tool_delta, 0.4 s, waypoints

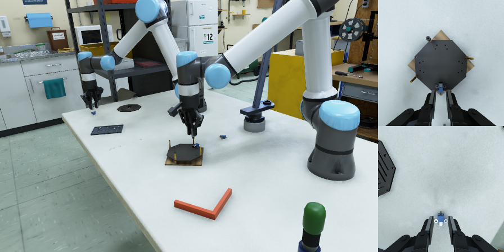R -575 476 1530, -1 100 1, -56 0 -83, 28. L -10 430 1000, 2 100 2, -63 0 77, 20. Camera 1295, -2 38 92, 100 5 0

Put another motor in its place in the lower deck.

R500500531500500500498 L500500500
